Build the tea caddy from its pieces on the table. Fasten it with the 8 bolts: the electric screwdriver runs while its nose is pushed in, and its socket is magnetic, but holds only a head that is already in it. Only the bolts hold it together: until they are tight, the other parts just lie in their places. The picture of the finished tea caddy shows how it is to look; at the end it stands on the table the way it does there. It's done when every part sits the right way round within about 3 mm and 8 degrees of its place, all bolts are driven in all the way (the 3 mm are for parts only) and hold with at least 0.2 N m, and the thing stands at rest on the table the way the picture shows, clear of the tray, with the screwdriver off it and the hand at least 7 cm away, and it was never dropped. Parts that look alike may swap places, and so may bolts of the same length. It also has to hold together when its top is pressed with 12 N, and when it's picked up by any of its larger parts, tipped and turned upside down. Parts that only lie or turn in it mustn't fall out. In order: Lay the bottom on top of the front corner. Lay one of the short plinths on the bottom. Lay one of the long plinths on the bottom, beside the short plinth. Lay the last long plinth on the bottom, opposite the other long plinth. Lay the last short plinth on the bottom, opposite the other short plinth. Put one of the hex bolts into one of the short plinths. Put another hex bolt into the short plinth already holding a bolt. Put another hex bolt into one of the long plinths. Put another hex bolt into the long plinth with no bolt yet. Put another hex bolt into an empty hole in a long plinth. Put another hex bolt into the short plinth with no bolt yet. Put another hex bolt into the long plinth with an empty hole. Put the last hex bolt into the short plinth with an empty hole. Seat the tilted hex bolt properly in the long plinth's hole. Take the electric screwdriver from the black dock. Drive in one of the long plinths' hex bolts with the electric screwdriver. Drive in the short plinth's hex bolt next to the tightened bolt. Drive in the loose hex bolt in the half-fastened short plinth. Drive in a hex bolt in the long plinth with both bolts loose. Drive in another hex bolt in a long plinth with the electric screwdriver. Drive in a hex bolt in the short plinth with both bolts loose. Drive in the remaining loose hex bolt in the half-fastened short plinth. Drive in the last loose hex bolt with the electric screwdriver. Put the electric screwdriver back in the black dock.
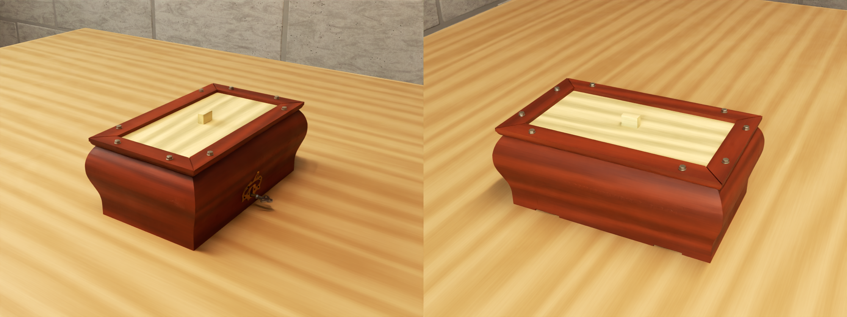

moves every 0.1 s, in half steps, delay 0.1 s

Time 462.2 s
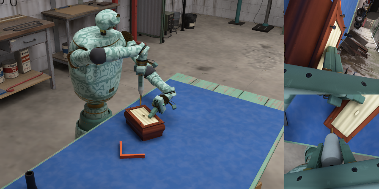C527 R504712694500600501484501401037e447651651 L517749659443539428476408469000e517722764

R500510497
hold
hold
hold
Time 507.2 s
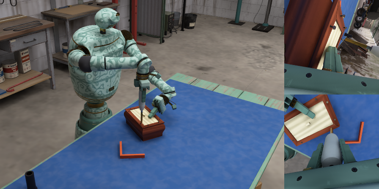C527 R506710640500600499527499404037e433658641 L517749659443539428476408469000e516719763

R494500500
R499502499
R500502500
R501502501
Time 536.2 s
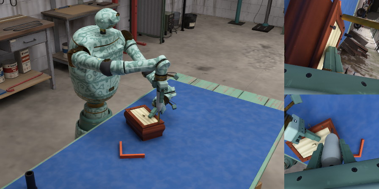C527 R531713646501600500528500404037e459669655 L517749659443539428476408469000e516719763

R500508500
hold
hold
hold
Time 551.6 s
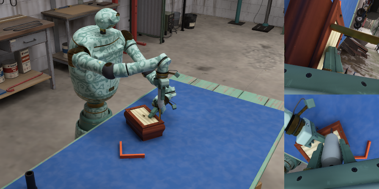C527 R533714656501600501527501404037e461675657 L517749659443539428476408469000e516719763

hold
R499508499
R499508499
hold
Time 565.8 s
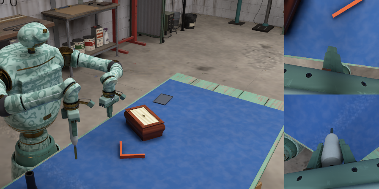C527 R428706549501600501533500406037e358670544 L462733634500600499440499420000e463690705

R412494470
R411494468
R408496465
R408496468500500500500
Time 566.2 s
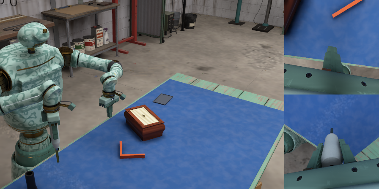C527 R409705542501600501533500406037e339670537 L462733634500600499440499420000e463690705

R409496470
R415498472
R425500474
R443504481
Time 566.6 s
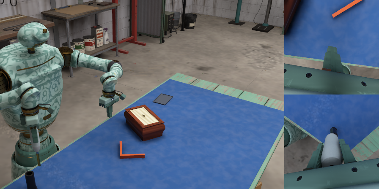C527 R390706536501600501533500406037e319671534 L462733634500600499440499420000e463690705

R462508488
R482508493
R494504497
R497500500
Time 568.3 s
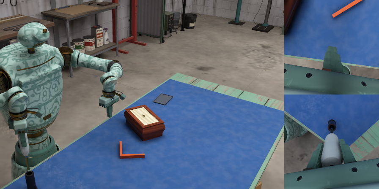C527 R381708532501600501533501406037e310673535 L462733634500600499440500420000e463690705

R500510500
R500524503
R500542503
R499554501
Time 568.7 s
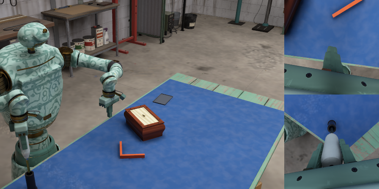C527 R381712532501600501533500406037e310674535 L462733634500600499440500420000e463690705

R499558501
R499556501
R500552500
R499544501
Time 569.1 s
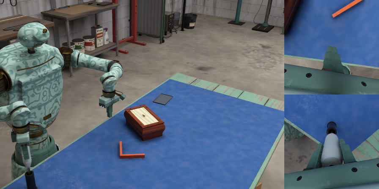C527 R381726532501600501533501406037e309679535 L462733634500600499440500420000e463690705

R499534501
R497524500
R499516501
R499512501
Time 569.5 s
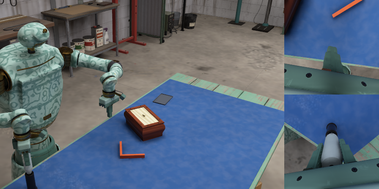C527 R381734532501600501533500406037e308682535 L462733634500600499440500420000e463690705

R499510501
R500508500
R499504501
R500502500497500500500
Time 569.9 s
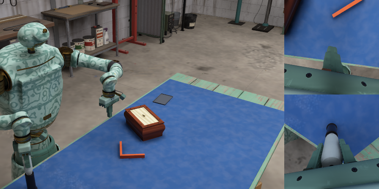C527 R381736532500600501533501406037e308683536 L461733634500600499440500420000e463690705

R500500500
hold
hold
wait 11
R500502500499500499525
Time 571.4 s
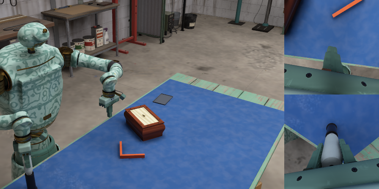C527 R381736532500600500533500406037e308683536 L461733634500600499440500420000e463690705

hold
hold
hold
R499496501 L499498501500500500540
R499486501
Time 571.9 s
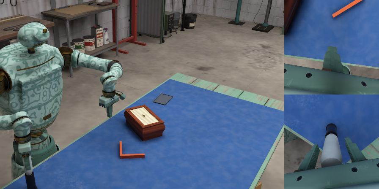C527 R381737532501600500533500406062e308684536 L462733634500600499440500420000e463690705

R497468500
R497446500
R497430500
R499424499
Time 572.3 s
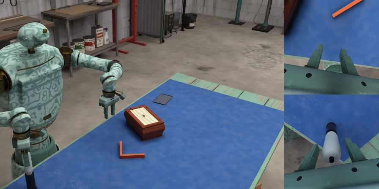C527 R381730532501600500533499406062e308681535 L461733634500600500440500420040e463690705

R501430499
R501444501
R500462503
R500478500
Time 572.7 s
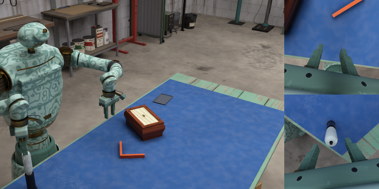C527 R381715532501600500533500406062e309676535 L461733634500600499440500420040e463690705

R500490500
hold
hold
hold
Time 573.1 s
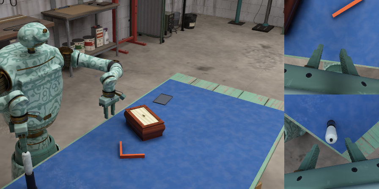C527 R381712532501600500533500406062e310675535 L461733634500600499440500420040e463690705

hold
hold
hold
hold
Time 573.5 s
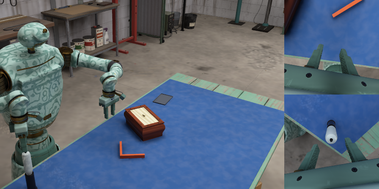C527 R381712532501600500533500406062e310675535 L461733634500600499440500420040e463690705

hold
hold
hold
hold
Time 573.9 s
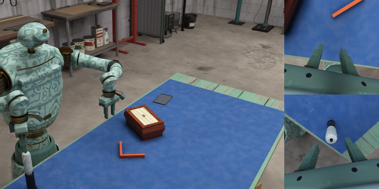C527 R381712532501600500533500406062e310675535 L461733634500600499440500420040e463690705

done
